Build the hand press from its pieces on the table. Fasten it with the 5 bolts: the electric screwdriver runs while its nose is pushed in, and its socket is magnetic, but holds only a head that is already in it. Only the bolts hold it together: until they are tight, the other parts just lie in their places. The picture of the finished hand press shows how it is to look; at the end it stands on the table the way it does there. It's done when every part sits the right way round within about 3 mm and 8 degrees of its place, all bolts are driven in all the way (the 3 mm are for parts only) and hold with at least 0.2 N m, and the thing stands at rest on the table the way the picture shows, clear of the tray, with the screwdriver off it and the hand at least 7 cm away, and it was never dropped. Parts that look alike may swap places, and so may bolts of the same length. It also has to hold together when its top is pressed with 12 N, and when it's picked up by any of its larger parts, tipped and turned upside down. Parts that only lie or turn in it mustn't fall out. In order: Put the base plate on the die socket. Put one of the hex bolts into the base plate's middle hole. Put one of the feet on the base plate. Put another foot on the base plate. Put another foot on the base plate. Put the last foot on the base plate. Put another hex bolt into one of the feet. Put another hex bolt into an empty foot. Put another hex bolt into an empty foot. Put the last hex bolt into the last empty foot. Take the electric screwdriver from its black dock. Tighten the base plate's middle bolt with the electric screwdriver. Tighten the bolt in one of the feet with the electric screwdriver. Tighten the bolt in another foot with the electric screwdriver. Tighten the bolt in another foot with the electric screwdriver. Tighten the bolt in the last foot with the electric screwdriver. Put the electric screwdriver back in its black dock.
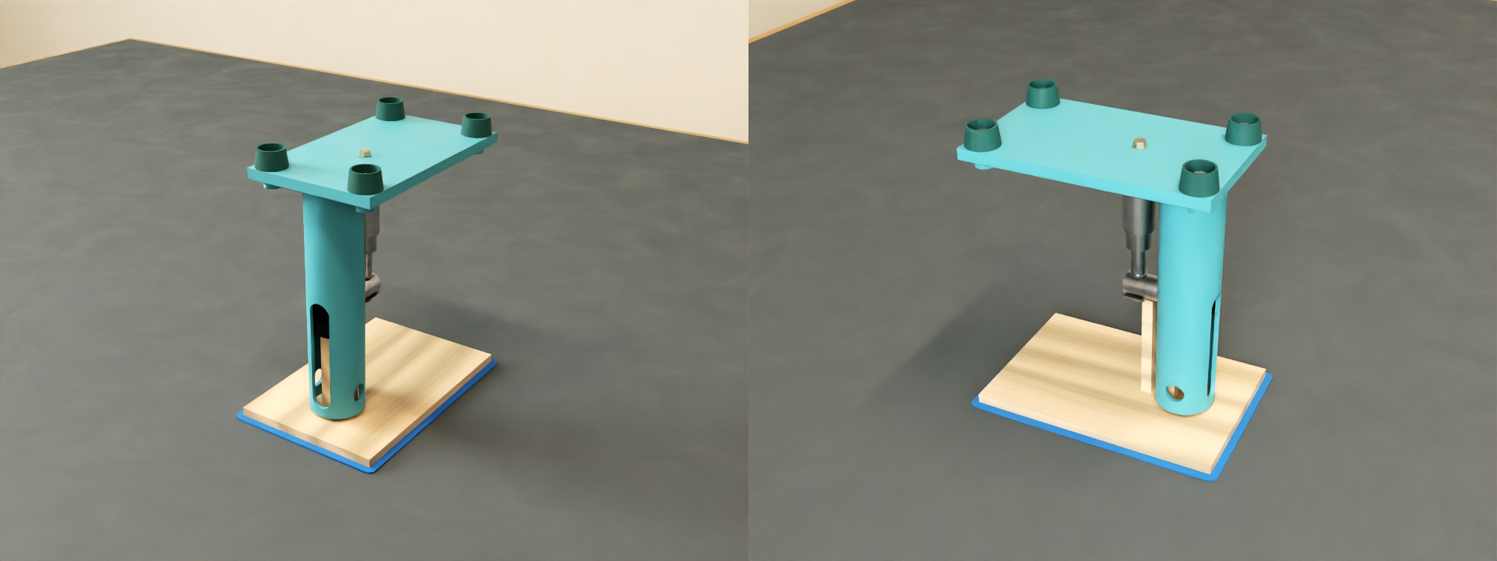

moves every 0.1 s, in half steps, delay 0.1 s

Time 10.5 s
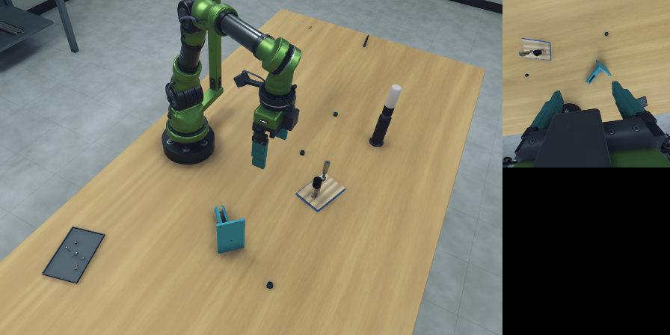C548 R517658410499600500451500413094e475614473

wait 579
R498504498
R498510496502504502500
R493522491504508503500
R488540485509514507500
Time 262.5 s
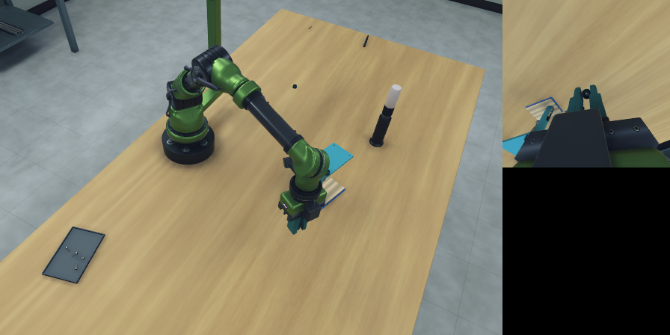C548 R538703395500600500417500444016e484630449

R535468552500462500500e500486518
R537474552500462500500
R536480550500464500500
R538488552502464500500
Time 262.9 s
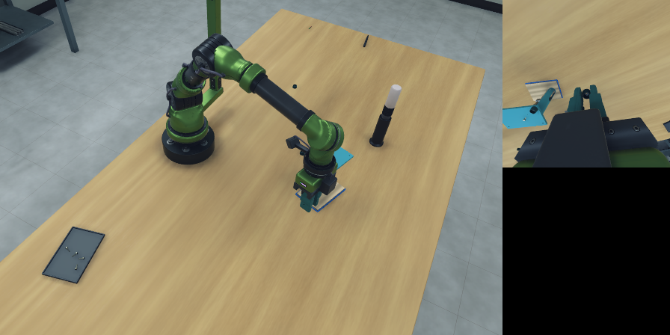C548 R546697406500600500436500423016e485627454

R536492550500464500500
R536494550500462500500
R536498550500462500500
R535500552500464500500
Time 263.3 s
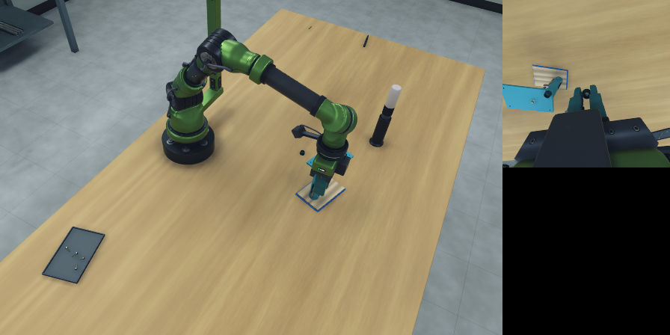C548 R554696417500600500460500408016e488626456

R535500552500464500500
R535500552500462500500
R537502552500462500500
R537502552500464500500
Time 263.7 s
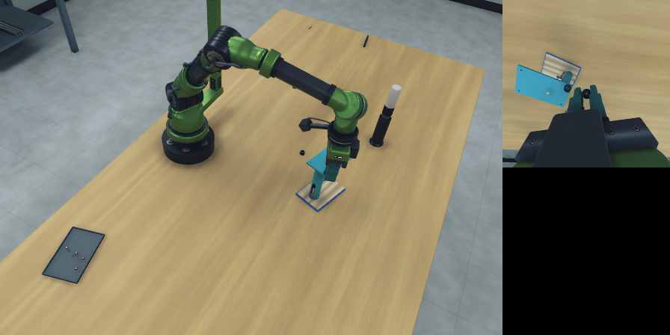C548 R561696429500600500487500401016e491626459

R536502550500464500500
R537502552500462500500
R537504552500462500500
R534506550500464500500e520512500
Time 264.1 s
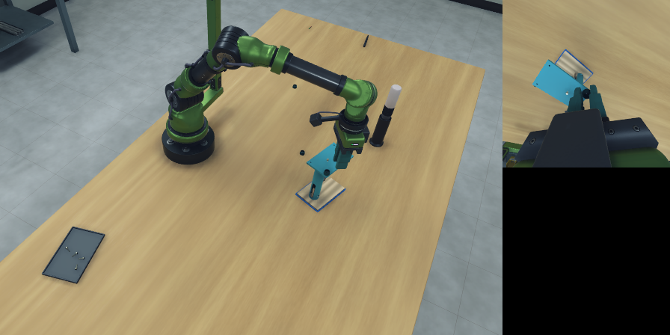C548 R569697440499600500516500401016e495628461

R536506550502464500500
R536506548500464498500
R534510548500464498500
R529520543500470500500
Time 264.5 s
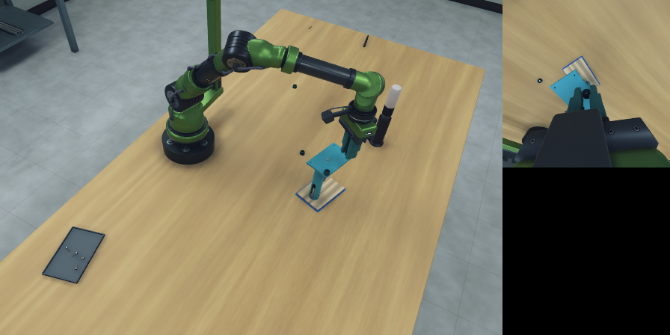C548 R577698451500600500542500409016e500630462

R522528530500478500500
R512528515500488500500
R505522505
R502512500
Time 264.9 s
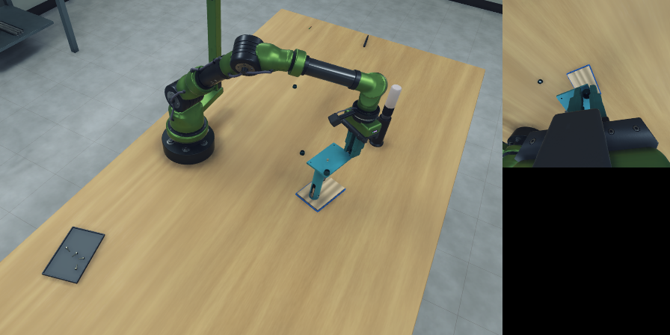C548 R580704455499600500551500414016e504633462

hold
hold
hold
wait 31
R500504502498500498500
